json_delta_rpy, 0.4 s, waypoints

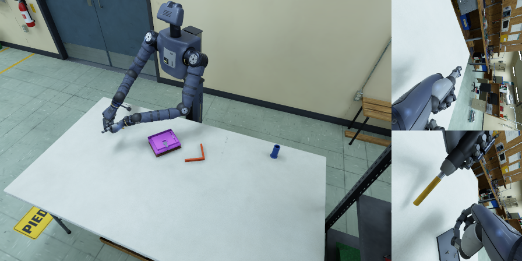R 608 -145 824, 5 -36 -93, 98 21 -3, 0, tips 18 38 106, 20 51 108, 7 45 62, -10 43 56, -22 42 51. L 696 -31 947, 43 -89 17, -72 -22 65, 0, tips 65 -96 80, 22 -32 67, 5 -29 64, -12 -30 66, -28 -40 73. Base. Camera 1104 1195 2042, -51 -49 -71, -69 72 0

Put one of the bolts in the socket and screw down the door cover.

{"right": {"position": {"x": -19.5, "y": 26.9, "z": 19.5}, "rotation": {"roll": -7.5, "pitch": -3.0, "yaw": 26.6}, "thumb": {"thumb_x": 0.9, "thumb_y": 3.6, "thumb_z": -1.6}, "index": {"index_x": 0.7, "index_y": -4.2, "index_z": -2.6}, "middle": {"middle_x": 0.0, "middle_y": 0.0, "middle_z": -0.1}, "ring": {"ring_x": -0.2, "ring_y": 0.3, "ring_z": -0.3}, "little": {"little_x": 0.4, "little_y": 0.0, "little_z": 0.0}}, "left": {"position": {"x": -0.1, "y": 0.0, "z": 0.6}, "rotation": {"roll": 0.2, "pitch": 0.2, "yaw": 0.0}, "thumb": {"thumb_x": -1.5, "thumb_y": -0.8, "thumb_z": 0.2}, "index": {"index_x": 0.0, "index_y": -3.4, "index_z": -4.5}, "middle": {"middle_x": 0.7, "middle_y": -3.6, "middle_z": -6.0}, "ring": {"ring_x": 0.0, "ring_y": -1.1, "ring_z": -4.2}, "little": {"little_x": 0.0, "little_y": 0.0, "little_z": -2.0}}}
